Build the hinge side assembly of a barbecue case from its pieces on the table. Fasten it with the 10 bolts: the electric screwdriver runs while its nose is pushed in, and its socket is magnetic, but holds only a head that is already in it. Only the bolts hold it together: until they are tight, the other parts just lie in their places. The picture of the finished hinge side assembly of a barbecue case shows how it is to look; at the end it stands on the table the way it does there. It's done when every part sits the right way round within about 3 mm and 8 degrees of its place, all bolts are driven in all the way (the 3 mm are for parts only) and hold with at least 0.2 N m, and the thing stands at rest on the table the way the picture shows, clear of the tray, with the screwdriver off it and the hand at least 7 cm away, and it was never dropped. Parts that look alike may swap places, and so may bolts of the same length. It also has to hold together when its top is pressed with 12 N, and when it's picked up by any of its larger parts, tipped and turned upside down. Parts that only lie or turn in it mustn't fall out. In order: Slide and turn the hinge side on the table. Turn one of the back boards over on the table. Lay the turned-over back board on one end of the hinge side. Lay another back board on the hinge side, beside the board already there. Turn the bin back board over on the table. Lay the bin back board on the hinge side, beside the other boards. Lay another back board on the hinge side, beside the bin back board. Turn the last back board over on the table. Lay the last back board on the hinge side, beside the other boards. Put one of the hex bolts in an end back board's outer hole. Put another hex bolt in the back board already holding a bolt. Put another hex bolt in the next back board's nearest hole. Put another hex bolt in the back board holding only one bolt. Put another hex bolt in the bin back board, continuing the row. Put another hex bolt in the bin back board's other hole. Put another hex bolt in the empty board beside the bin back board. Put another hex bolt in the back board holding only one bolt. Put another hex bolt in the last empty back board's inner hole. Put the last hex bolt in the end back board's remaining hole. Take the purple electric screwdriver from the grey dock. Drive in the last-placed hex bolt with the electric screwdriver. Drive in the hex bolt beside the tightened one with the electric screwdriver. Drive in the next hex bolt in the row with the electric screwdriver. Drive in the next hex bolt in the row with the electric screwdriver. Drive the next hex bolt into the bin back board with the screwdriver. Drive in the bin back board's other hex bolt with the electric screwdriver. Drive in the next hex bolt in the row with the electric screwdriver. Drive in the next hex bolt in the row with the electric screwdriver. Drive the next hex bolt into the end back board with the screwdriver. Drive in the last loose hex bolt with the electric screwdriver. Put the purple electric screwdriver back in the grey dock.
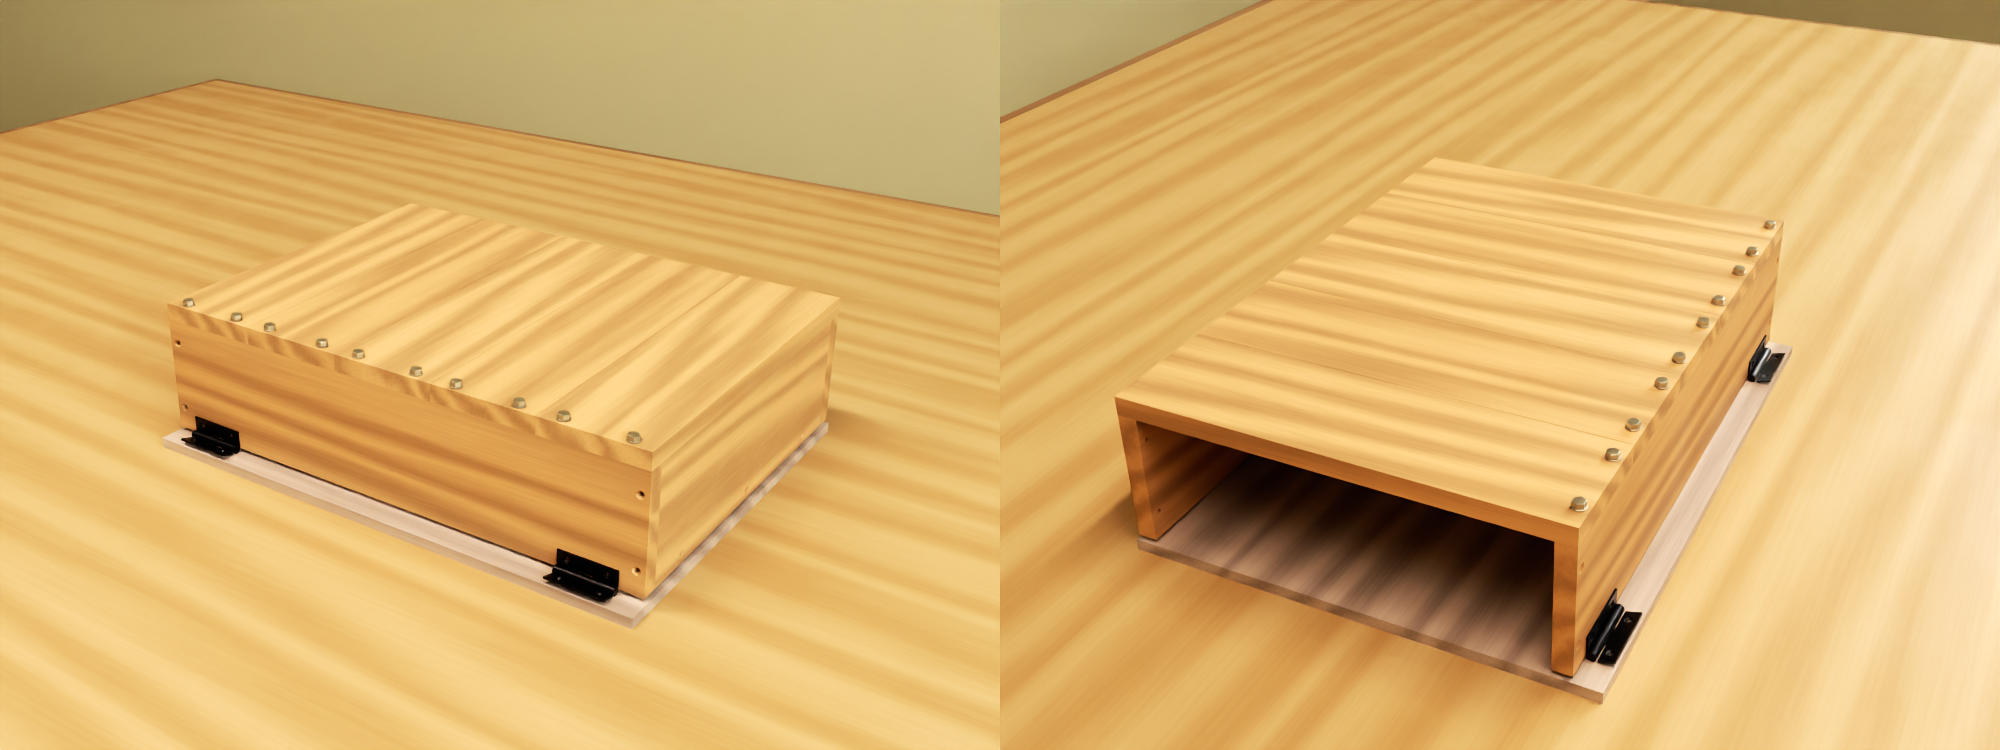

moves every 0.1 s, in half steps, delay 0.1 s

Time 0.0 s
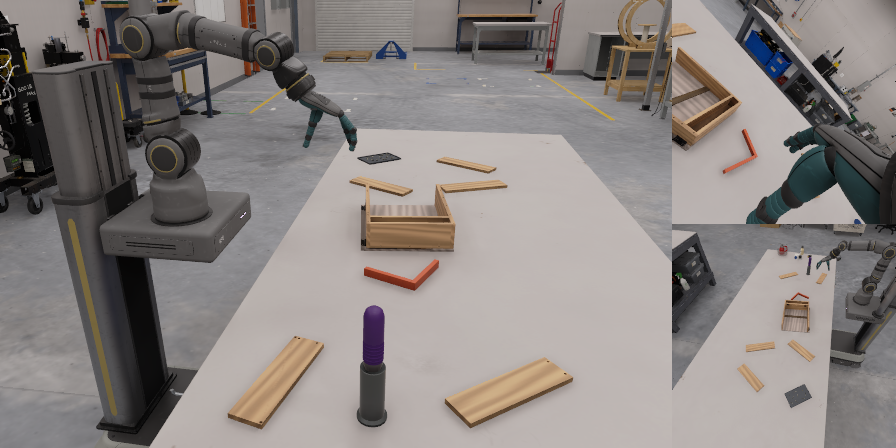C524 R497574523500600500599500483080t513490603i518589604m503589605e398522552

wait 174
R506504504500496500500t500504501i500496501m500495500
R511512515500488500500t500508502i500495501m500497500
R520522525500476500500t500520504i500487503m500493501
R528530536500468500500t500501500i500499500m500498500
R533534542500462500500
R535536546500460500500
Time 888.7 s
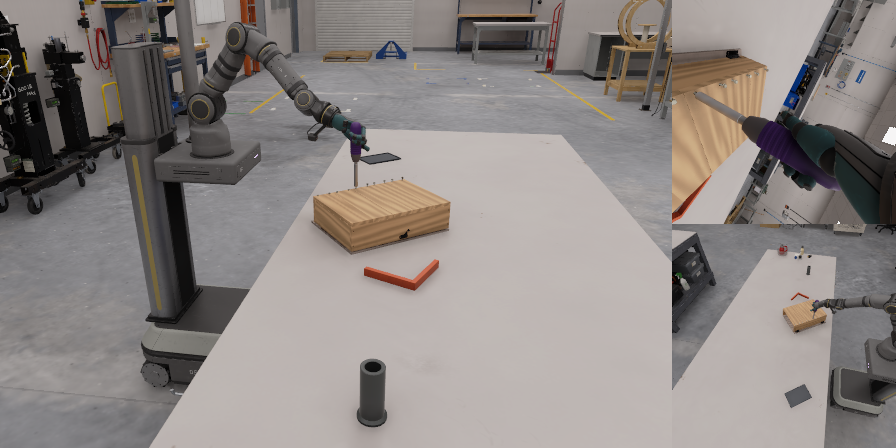C524 R517599605529544415594504534000t555581566i517528572m504522557e429532677

hold
hold
R500508498
hold
hold
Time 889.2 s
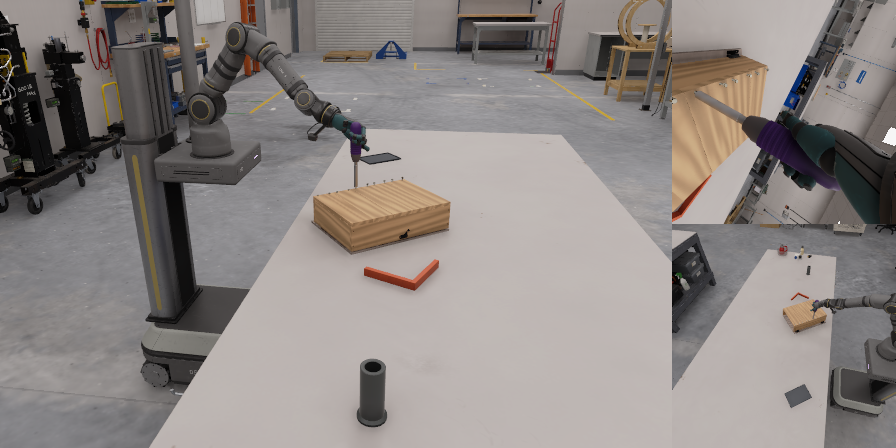C524 R517598605529544415594504534000t555581566i517528572m504522557e429532677

R500508500
hold
hold
R500508498
hold
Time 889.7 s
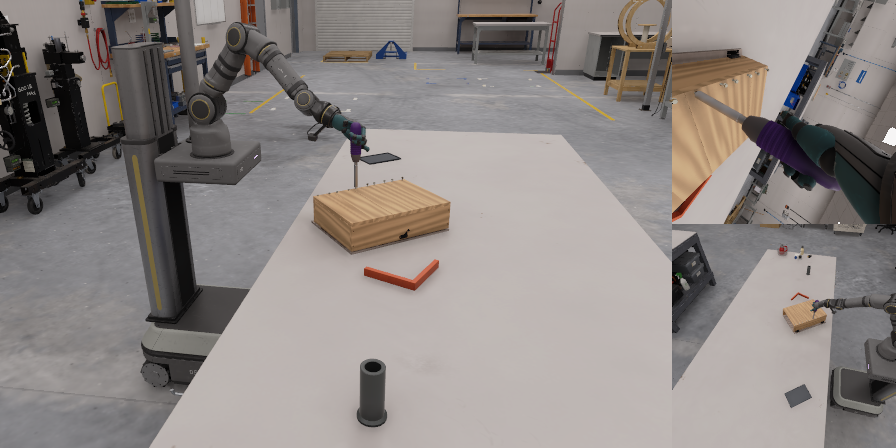C524 R517599605529544415594504534000t555581566i517528572m504522557e429532677

hold
R500508498
hold
hold
R500508500
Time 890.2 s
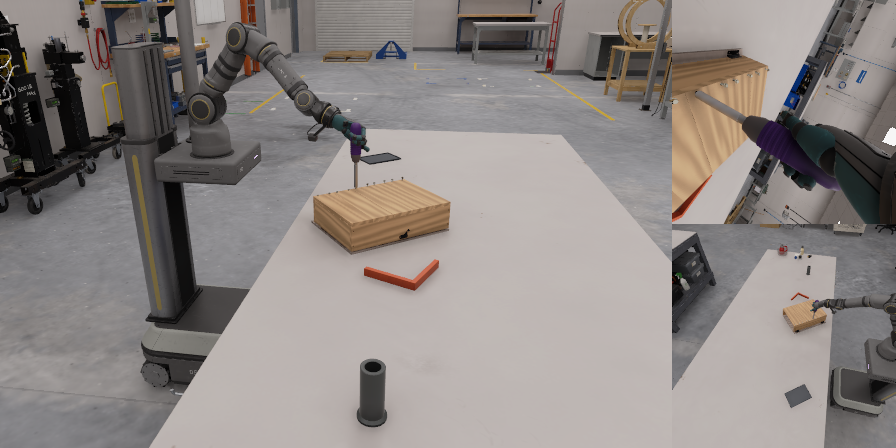C524 R517599604529544415594504534000t555581566i517528572m504522557e429532677

hold
hold
R500508498
hold
hold
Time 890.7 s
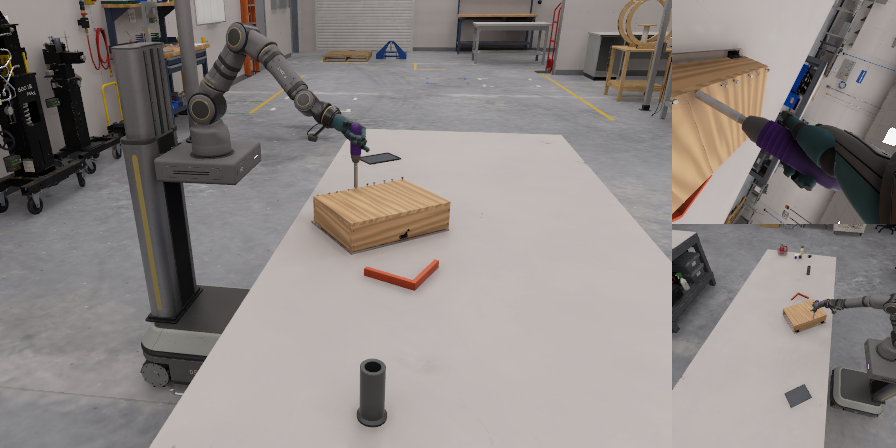C524 R517599605529544415594504534000t555581566i517528572m504522557e429532677

R500508500
hold
hold
R500508498
hold
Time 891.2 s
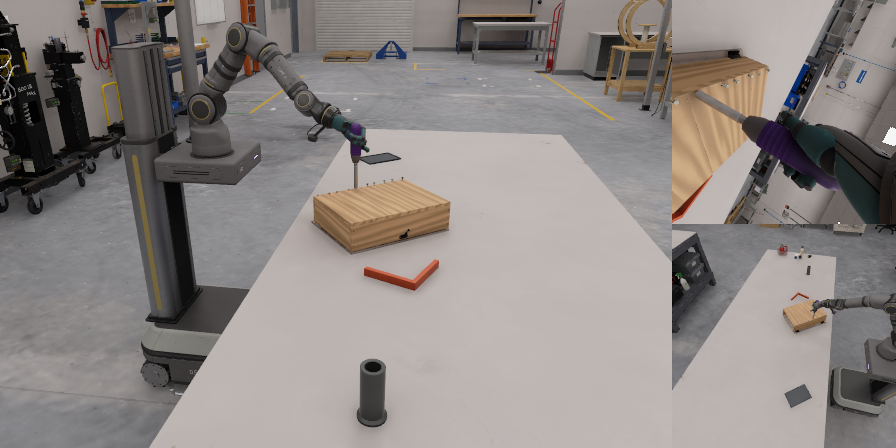C524 R517599605529544415594504534000t555581566i517528572m504522557e429533677

hold
R500508500
hold
hold
R500508498
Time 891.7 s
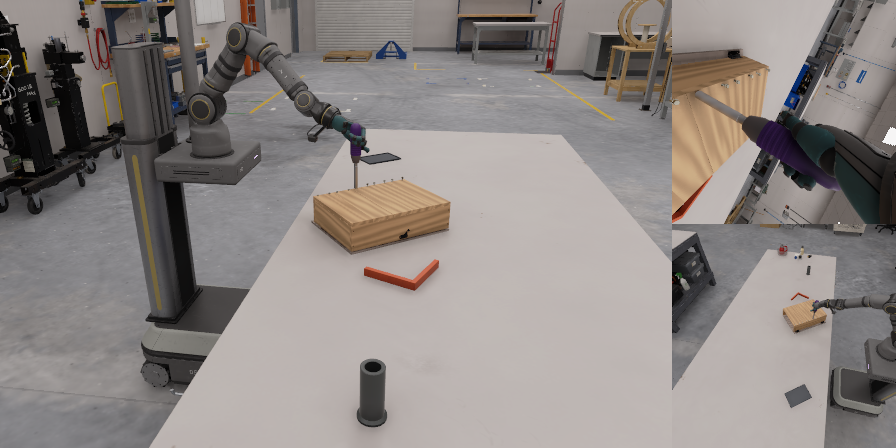C524 R517599605529544415594504534000t555581566i517528572m504522557e429533677

hold
R500510498
hold
R500508500
hold
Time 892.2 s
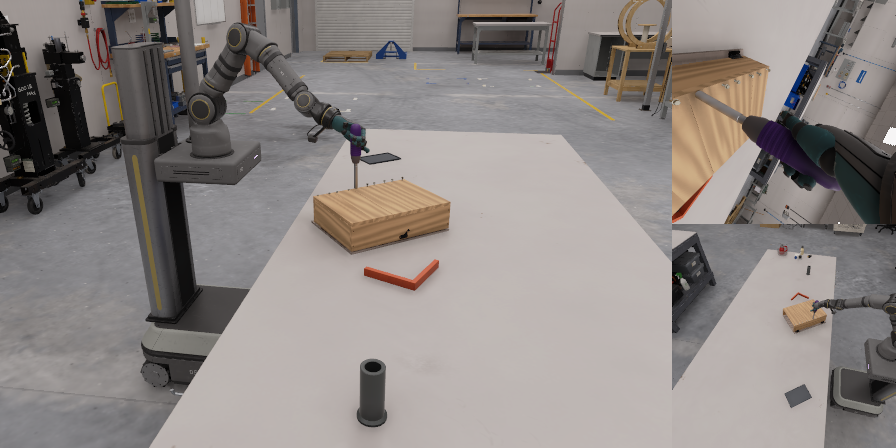C524 R517600604529544415594504534000t555581566i517528572m504522557e430533677

hold
R500508498
hold
R500510498
hold
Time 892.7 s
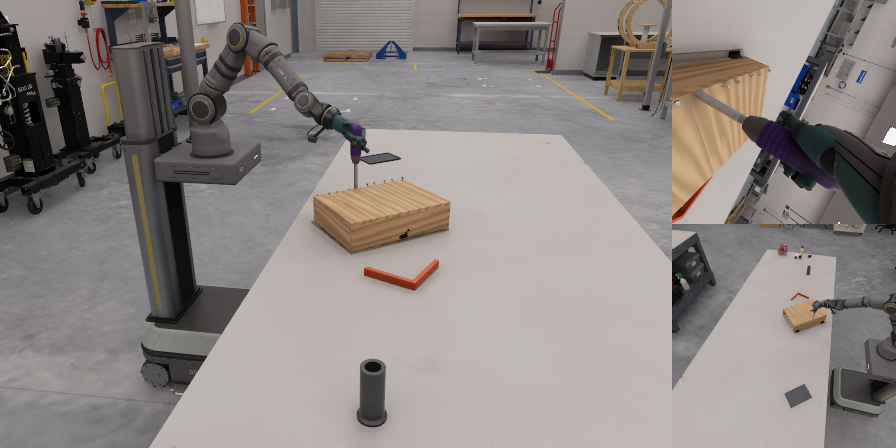C524 R517600604529544415594504534000t555581566i517528572m504522557e430533677

R500508500
hold
hold
R500510498
hold
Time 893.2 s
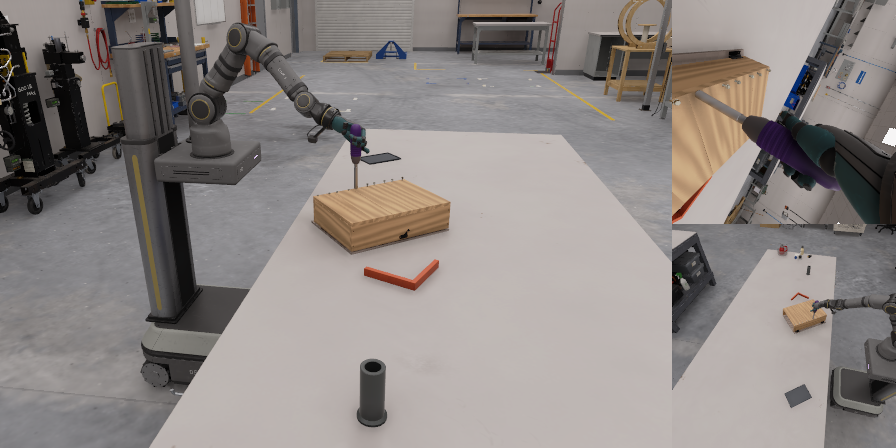C524 R517600605529544415594504534000t555581566i517528572m504522557e430533677

R500508498500500502500
R500508500
hold
R500510500
hold
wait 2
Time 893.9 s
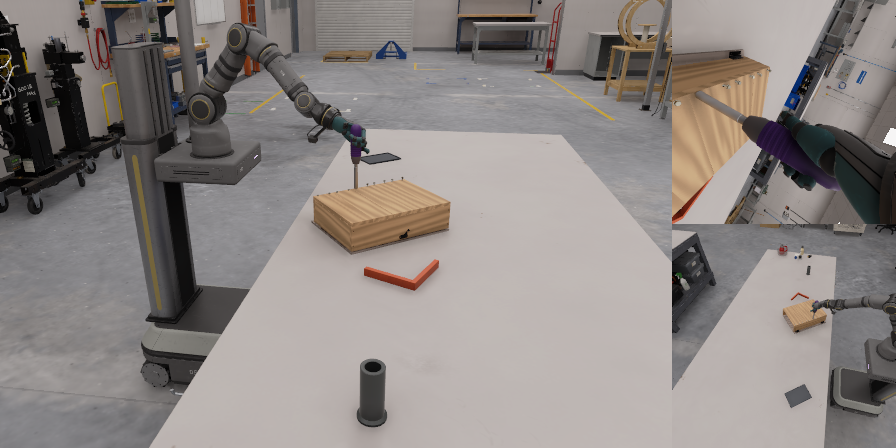C524 R517600605529544415594504534000t555581566i517528572m504522557e430533677

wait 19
R500504498
R500498498
R498492498
R498488500
hold
R500492500
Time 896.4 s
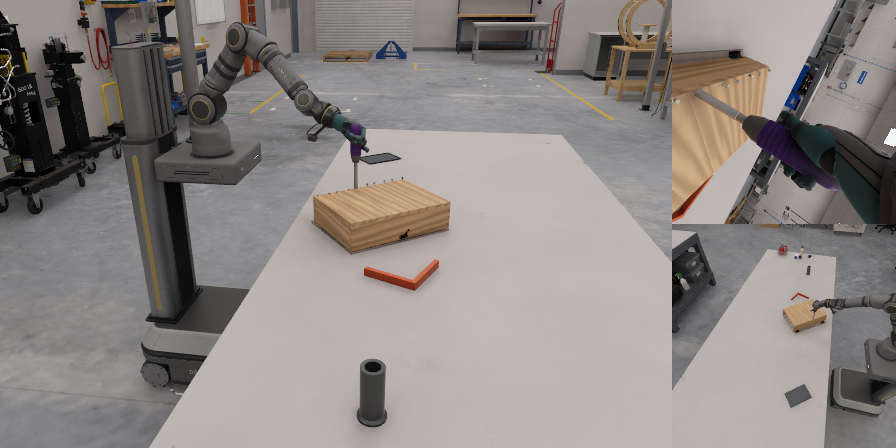C524 R517599604529544415594505534000t555581566i517528572m504522557e429532677

hold
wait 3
R500498500
R506488502
R514476507
R525474514
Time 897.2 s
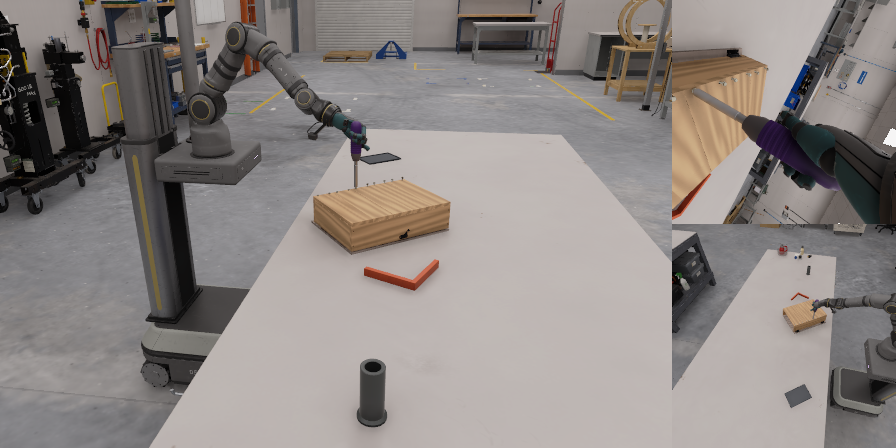C524 R517597605529544415594505534000t555581566i517528572m504522557e429532677

R533480518
R535488518
R531492518
R521492511
hold
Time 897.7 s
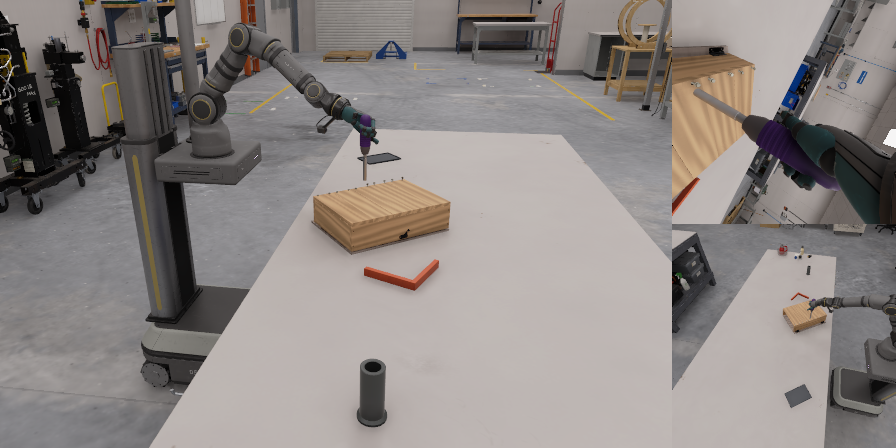C524 R524594608529544415594505534000t555581566i517528572m504522557e430533679

hold
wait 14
R500500502
R502508502
R502516502
R502524500
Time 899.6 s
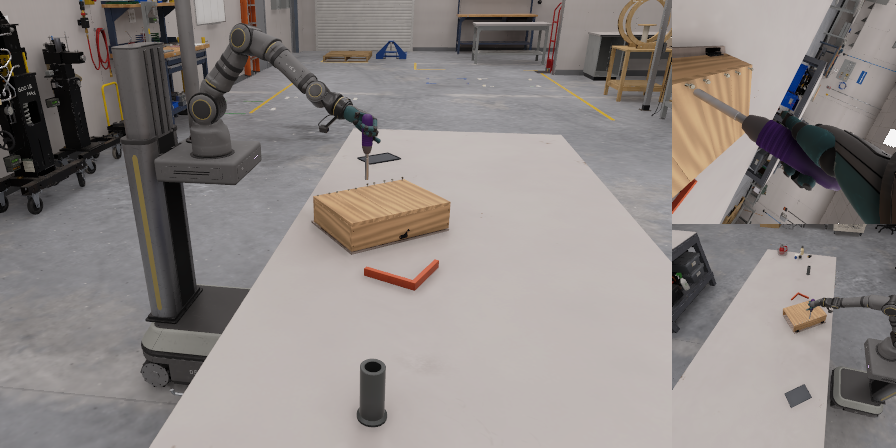C524 R525594609529544415594505534000t555581566i517528572m504522557e431533679

R500526500
R500528500
R498528502
hold
R500510498500502502500
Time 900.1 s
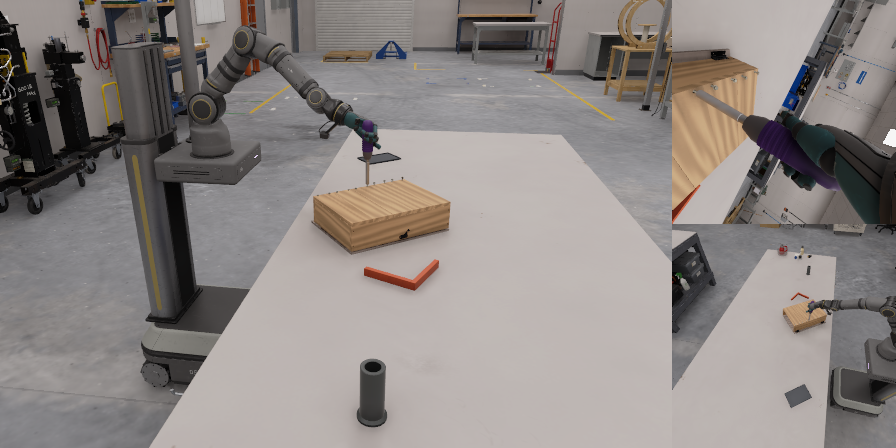C524 R525599609529544415594505534000t555581566i517528572m504522557e434535680

Ri501499491
R502508498
hold
hold
hold
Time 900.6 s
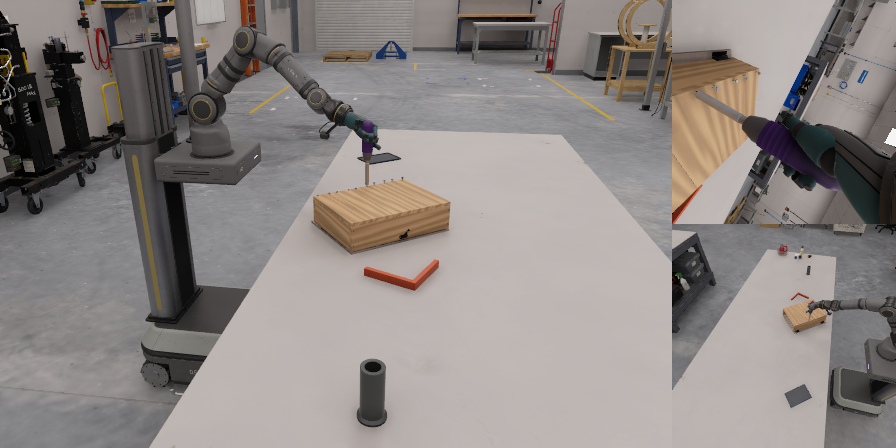C524 R525599609528544415594505534000t555581566i517528572m504522557e434535680

hold
R500510500
hold
hold
R500508498
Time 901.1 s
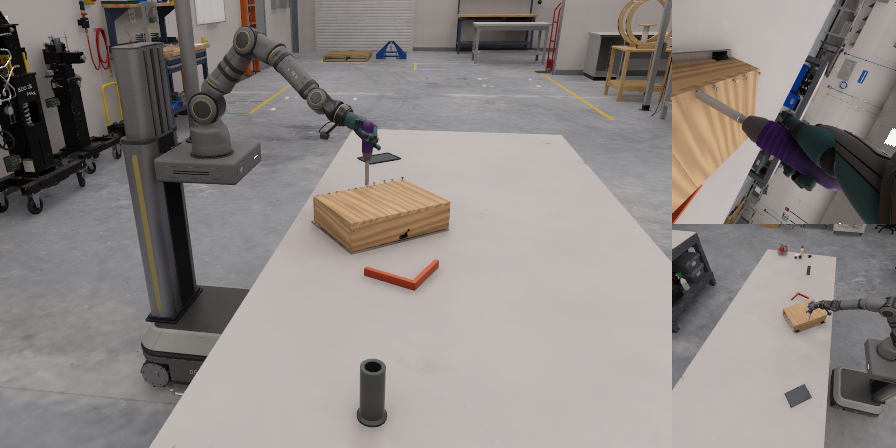C524 R525599609528544415594505534000t555581566i517528572m504522557e434536680

hold
hold
hold
R500510500
hold
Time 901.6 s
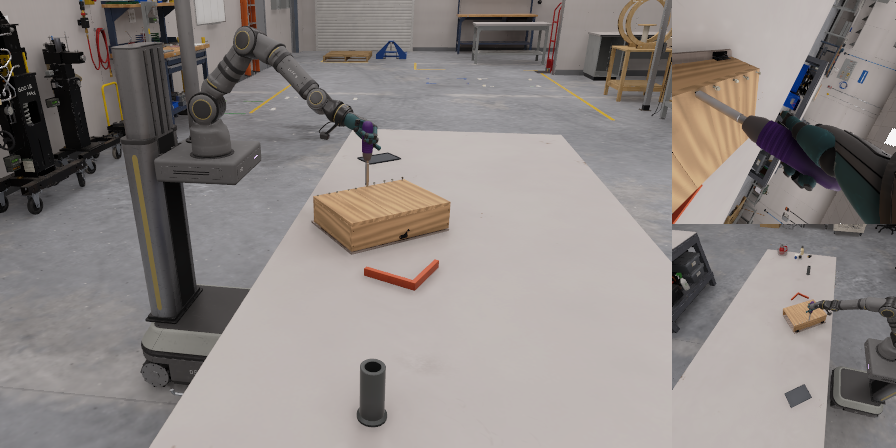C524 R525599609528544415594505534000t555581566i517528572m504522557e434536680

hold
hold
hold
hold
hold
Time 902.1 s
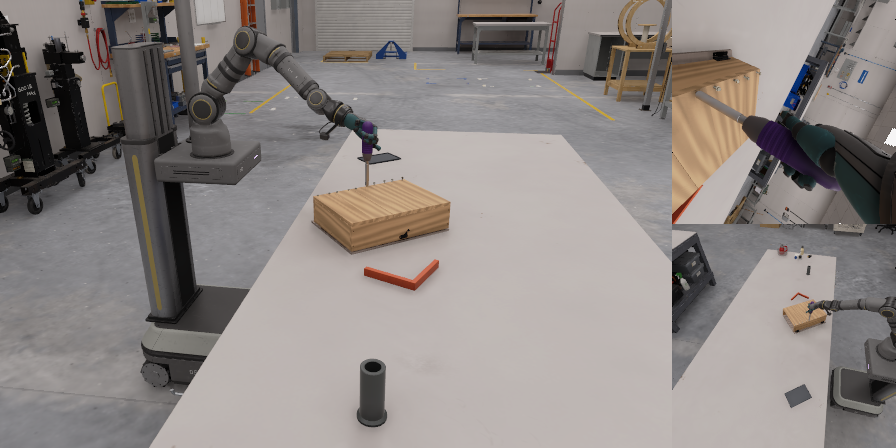C524 R525599609528544415594505534000t555581566i517528572m504522557e434536680

hold
hold
R500510498
hold
R500508500
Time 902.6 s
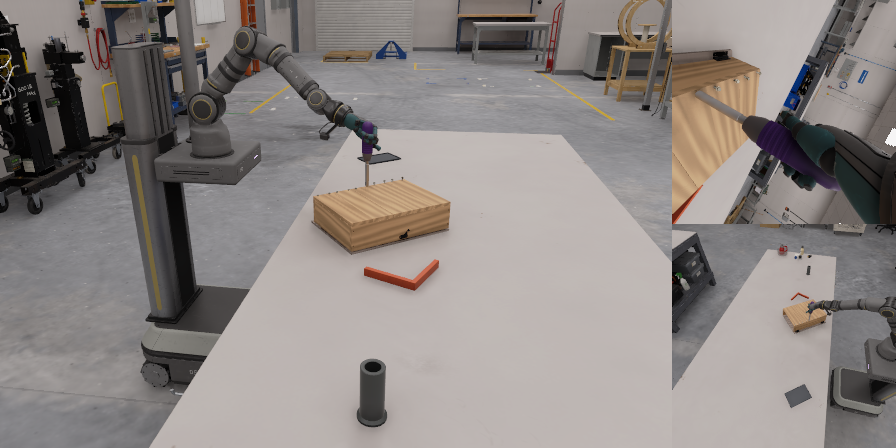C524 R525599609528544415594505534000t555581566i517528572m504522557e434536680

hold
R500508500
hold
hold
hold
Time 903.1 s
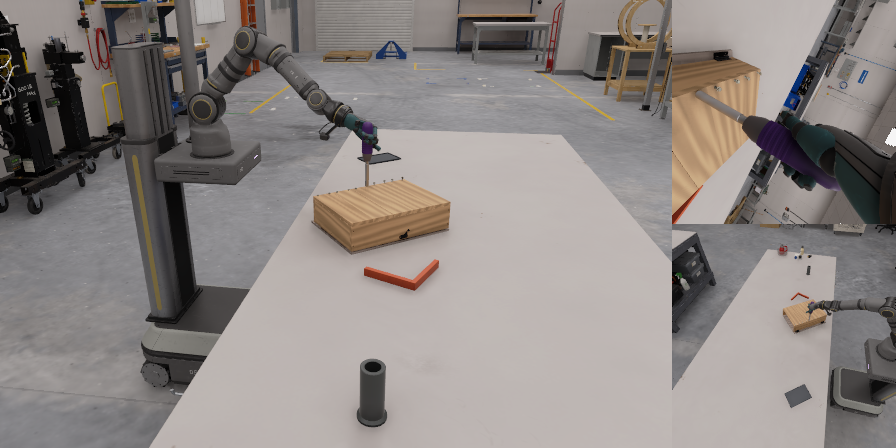C524 R525599609528544415594505534000t555581566i517528572m504522557e434536680

hold
R500510498
hold
R500508500
hold
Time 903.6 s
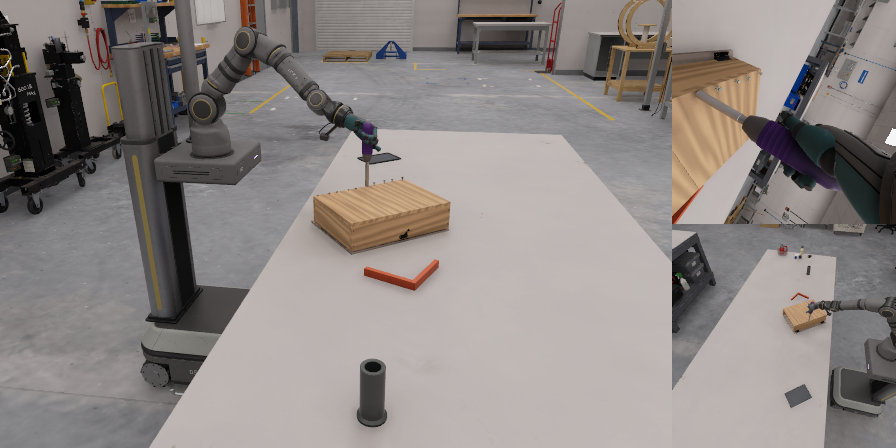C524 R525600609528544415594505534000t555581566i517528572m504522557e434536680

R500508500
hold
hold
hold
hold
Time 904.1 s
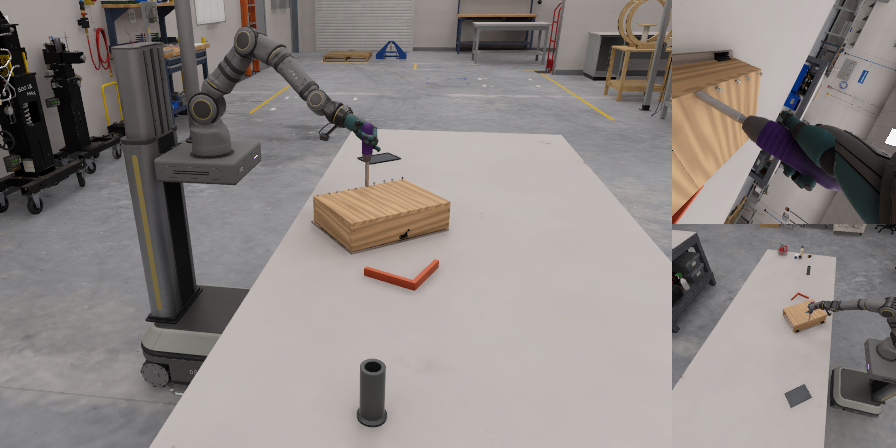C524 R525600609528544415594505534000t555581566i517528572m504522557e434536680

hold
R500510500
hold
R500508498
hold
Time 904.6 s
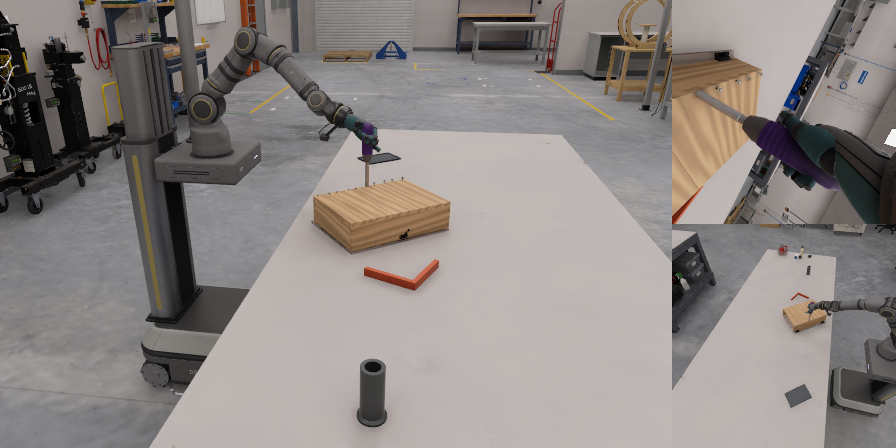C524 R525600609529544415594505534000t555580566i517529572m503523558e435536680

R500508500
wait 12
R502510500
hold
R500508500
hold
R500508498
hold
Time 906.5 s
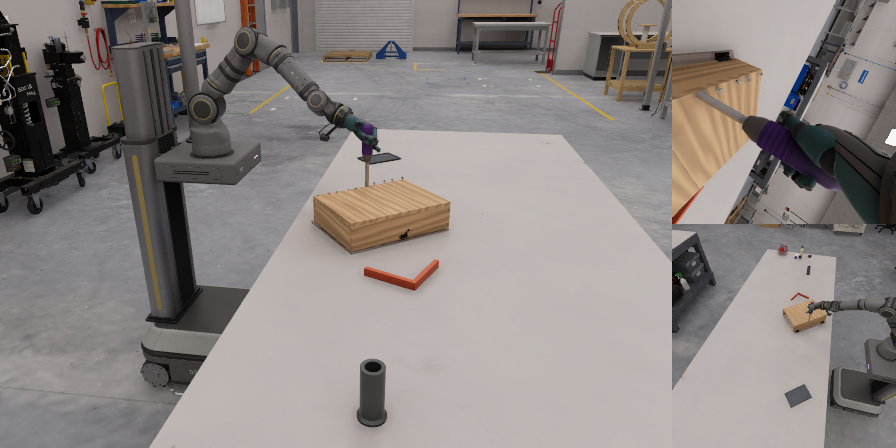C524 R525600609528544415594505534000t555581566i517528572m503522557e435536680

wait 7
Re507506509
R500508500
R500504500
R500498500
R500492500
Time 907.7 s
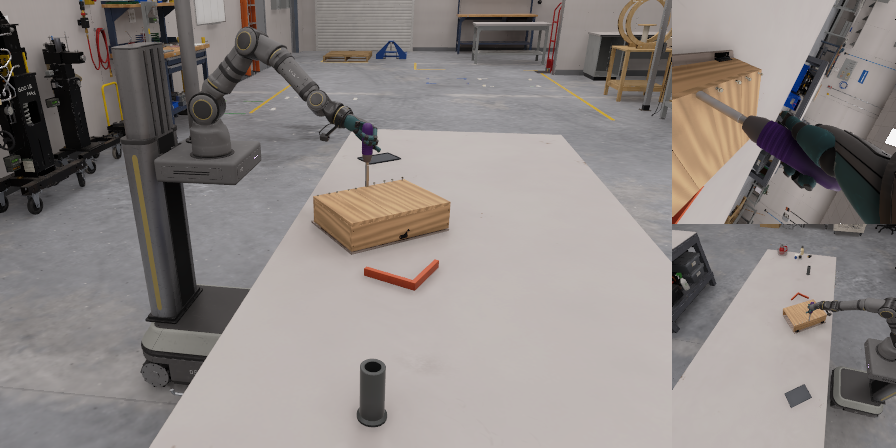C524 R525600609528544415594505534000t555581566i517528572m503522557e435536681

R502488500
R502490500
hold
hold
R498498500
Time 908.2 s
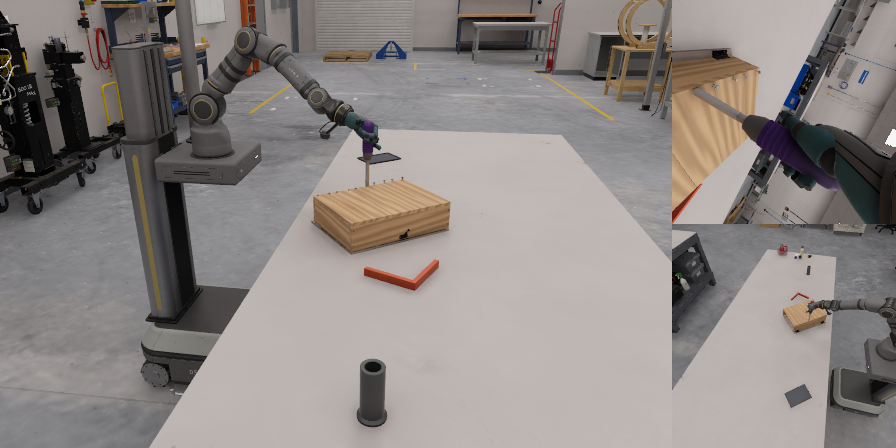C524 R526598609528544414594505534000t555580566i517528572m504522557e434536681

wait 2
R500496500
R508486505
R516474507
R523472514502498500500
R527480514
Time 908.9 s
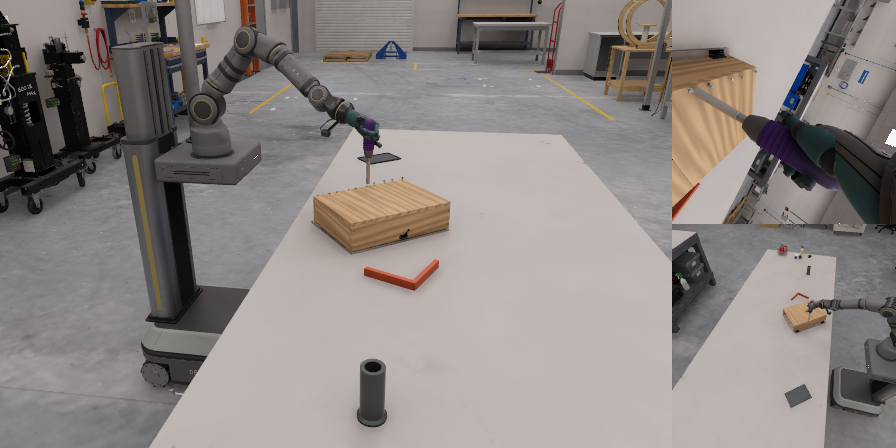C524 R527596609528544415594505534000t555580566i517528572m504522557e434535681

R521490511
hold
hold
hold
hold
hold
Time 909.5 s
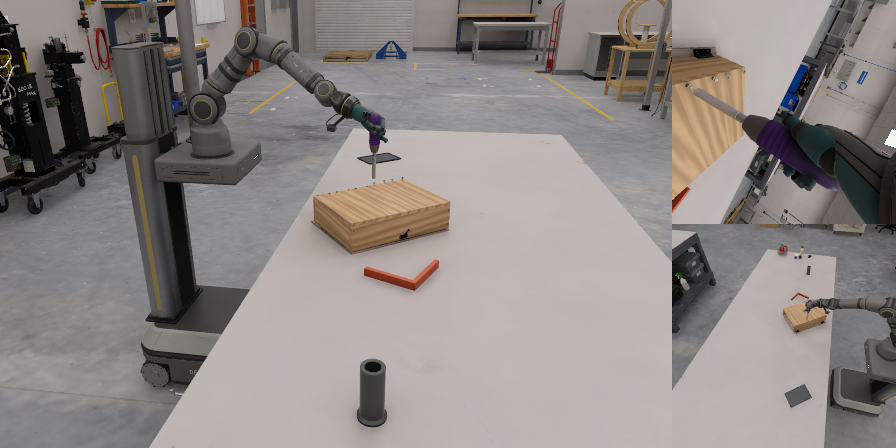C524 R531594611529544415594505534000t555580566i517528572m504522557e434536681

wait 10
R502506500
R502512500500500500500
R502522500
R500526502
R500528502
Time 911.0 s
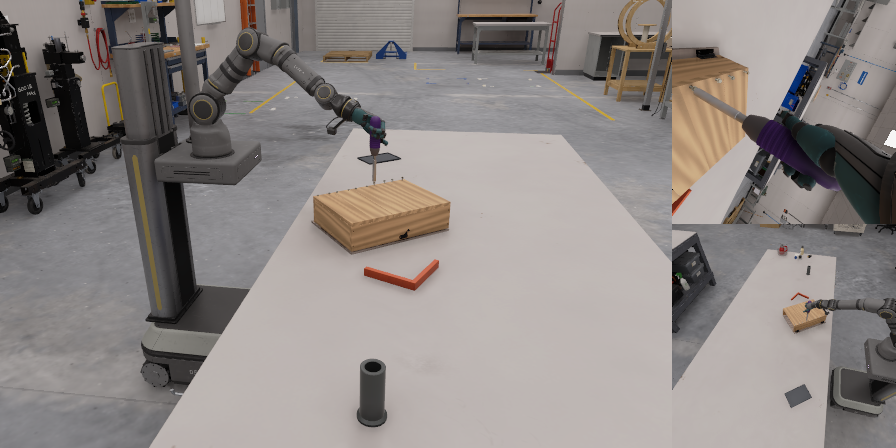C524 R531597611529544415594505534000t555580566i517528572m504522557e436537681

R498528500500500502500
R500522498
R500514498
R500508498
hold
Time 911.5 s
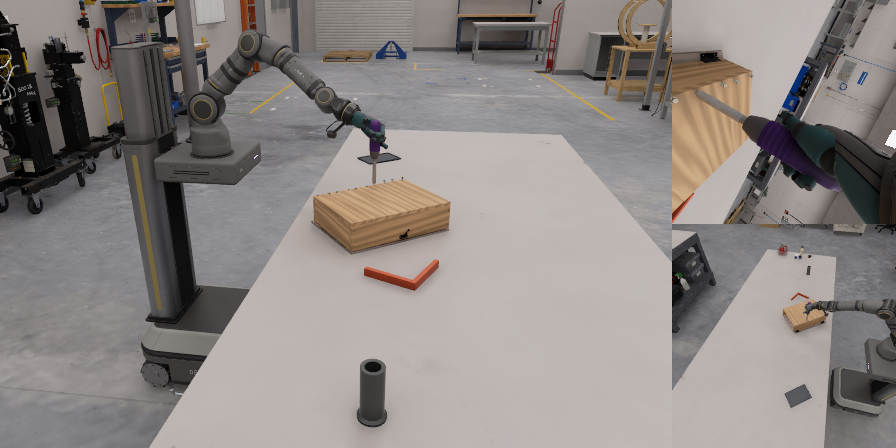C524 R531599612529544415594505534000t555581566i517528571m503522557e437538682

R500508498
hold
hold
hold
hold
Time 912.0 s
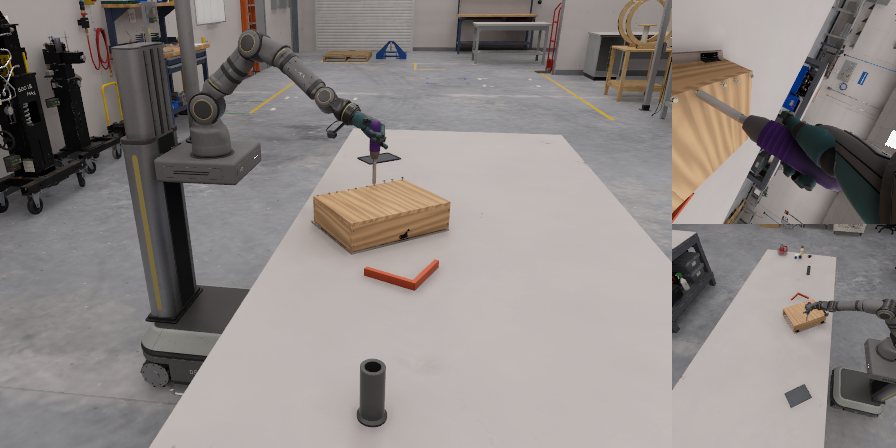C524 R531599612529544415594505535000t555581566i517528571m503522557e437538682

R500510498
hold
hold
hold
hold
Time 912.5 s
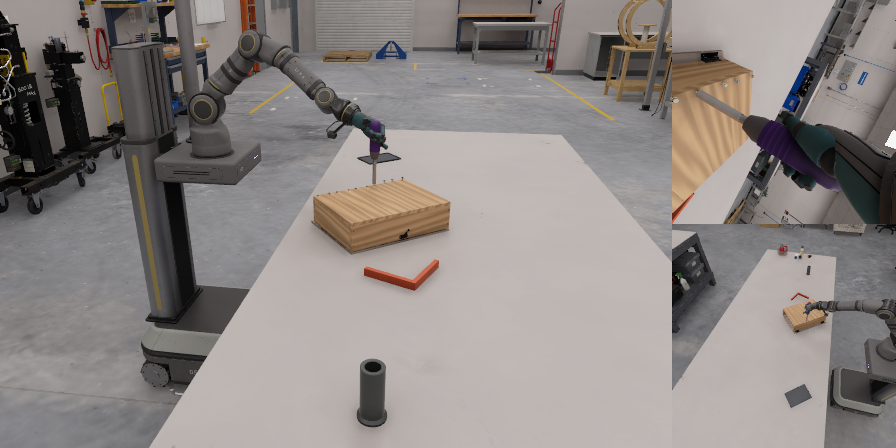C524 R531599612529544415594505535000t555581566i517528571m503522557e437538682

hold
hold
hold
hold
hold
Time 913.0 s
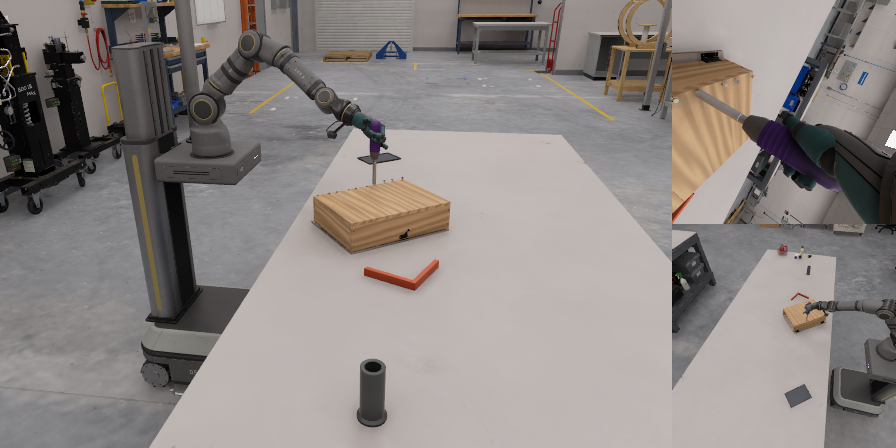C524 R531599612529544415594505535000t555581566i517528571m503522557e437538682

R500510498
hold
hold
hold
hold
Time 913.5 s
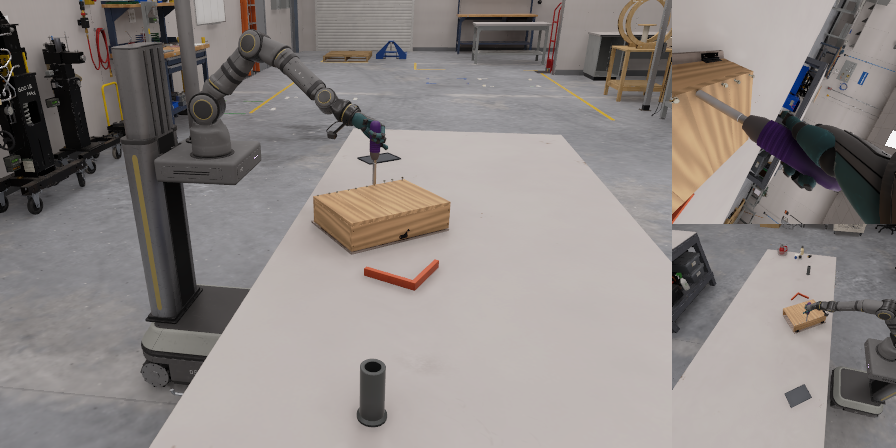C524 R531599612529544415594505535000t555581566i517528571m503522557e437538682

hold
hold
hold
R498510498
hold
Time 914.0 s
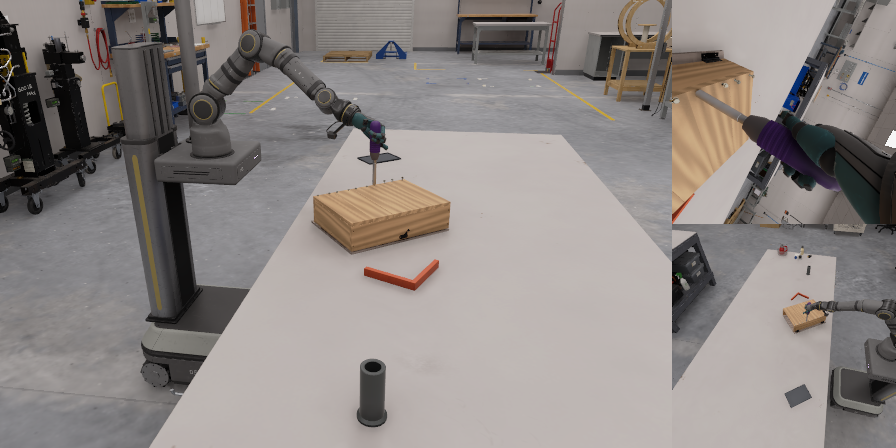C524 R531599612529544415594505535000t555581566i517528571m503522557e437538682

hold
R500508498
hold
R500510498
hold
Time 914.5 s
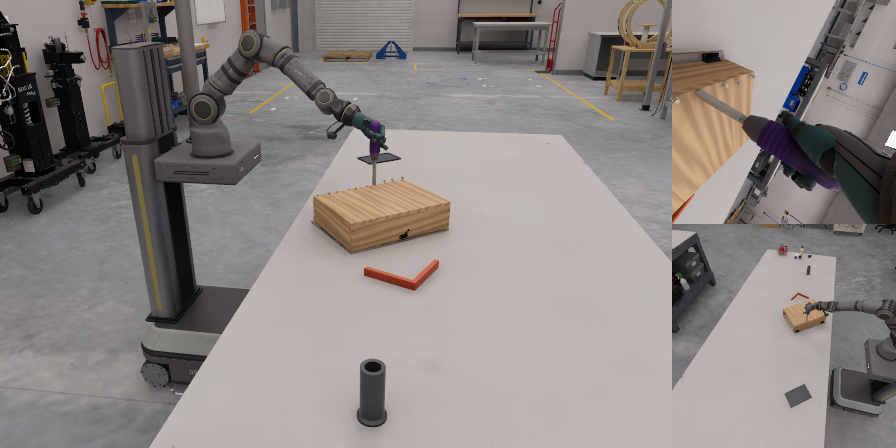C524 R531600612529544415594505535000t555581566i517528571m503522557e437538682

hold
hold
hold
hold
hold
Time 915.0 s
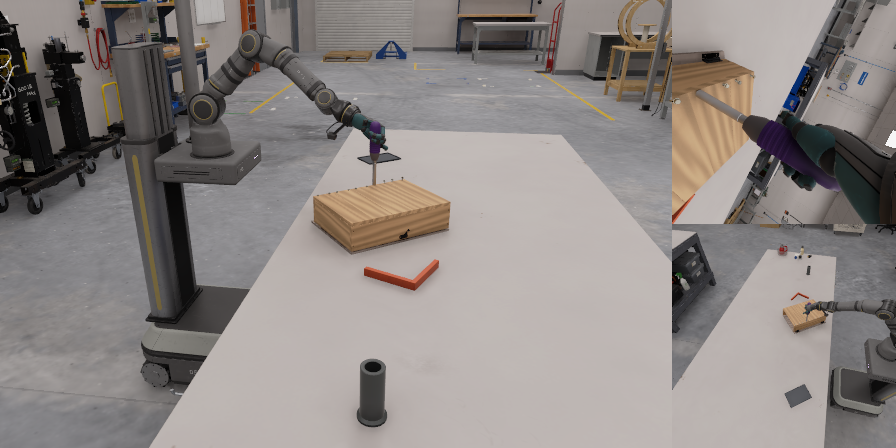C524 R531600612529544415594505535000t555581566i517528571m503522557e438538682

R500510498
hold
hold
hold
hold
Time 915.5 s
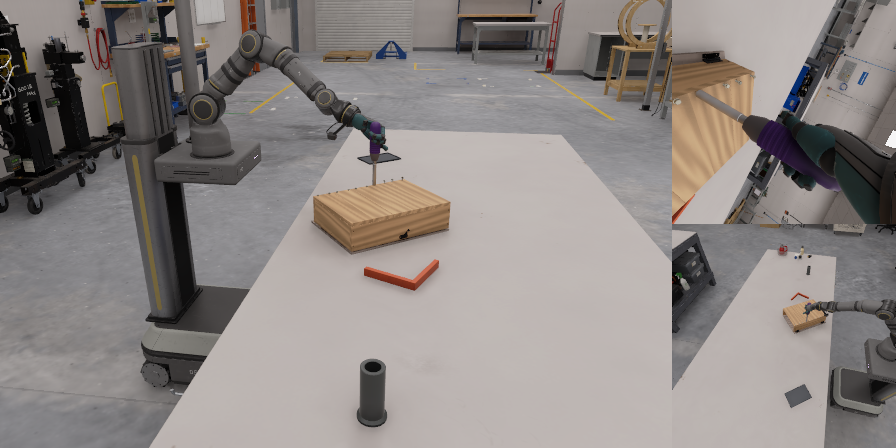C524 R531600612529544415594505535000t555581566i517528571m503522557e438539682

hold
R498510498
hold
hold
hold
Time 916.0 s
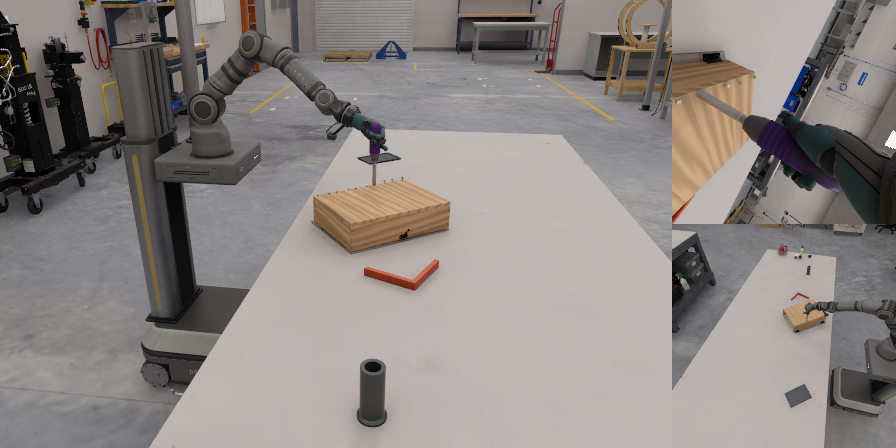C524 R531600612529544415594505535000t555581566i517528571m503522557e438539682

hold
hold
hold
hold
hold
hold
R500510500
hold
hold
hold
hold
hold
hold
hold
R500510498
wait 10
R500508498
R500502498
R500496498
R498492498
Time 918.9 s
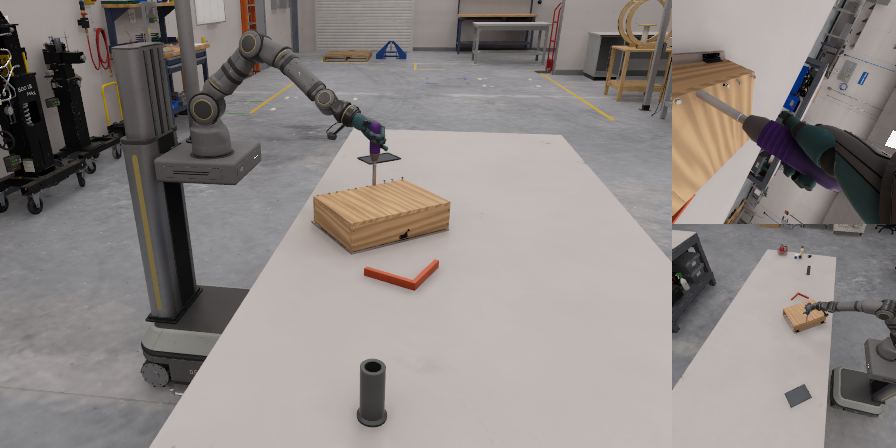C524 R531600611529544415594506535000t555581566i517528571m503522557e438539682

R498490500
R500490500
hold
hold
R498498500
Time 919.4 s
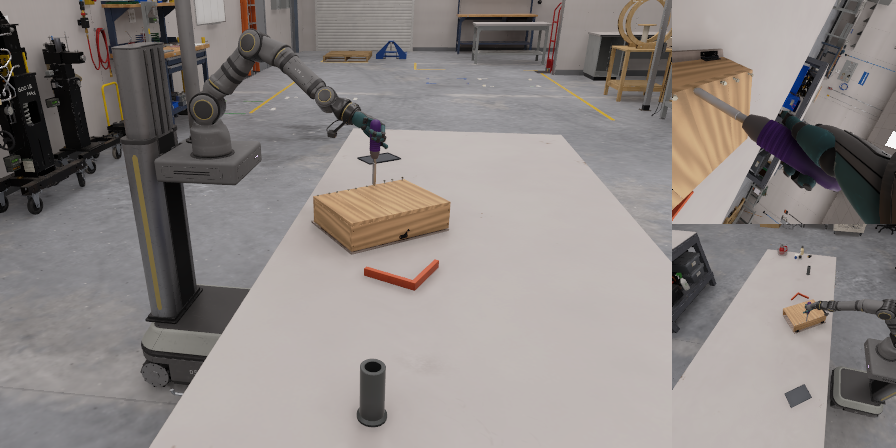C524 R531598611528544415594506534000t555581566i518528571m504522557e437538682

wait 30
R502496500
R508486505
R515476509
R525474514
R533480518
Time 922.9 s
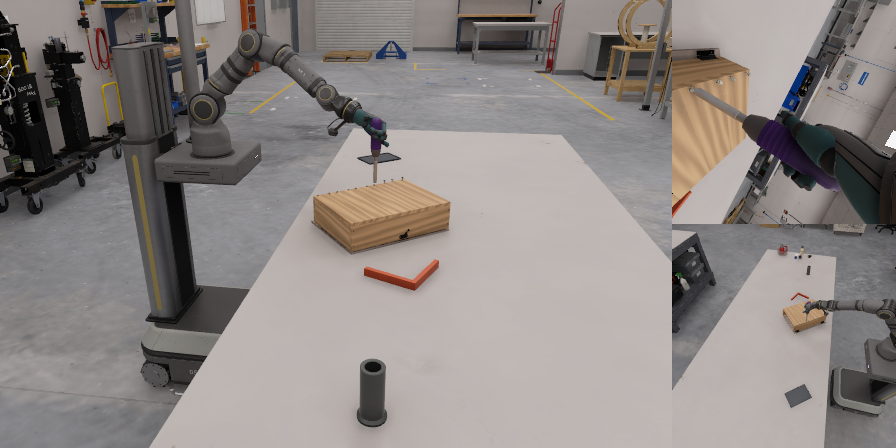C524 R532596612529544415594506534000t555581566i518528571m504522557e437538682

R535488518
R529492518
R517494511500500498500
R508496507
hold
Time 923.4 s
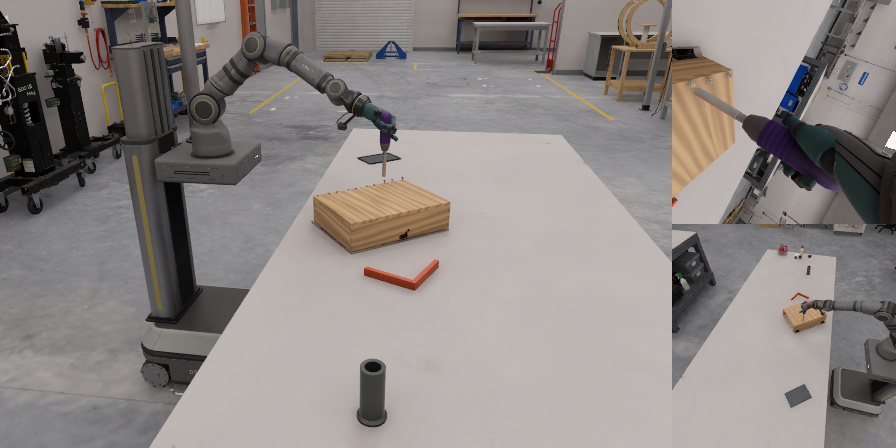C524 R539594616528544415594506534000t555580566i518528571m504522557e439540683

hold
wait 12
R498500500
R498506500
R498514500500502502500
R498520500
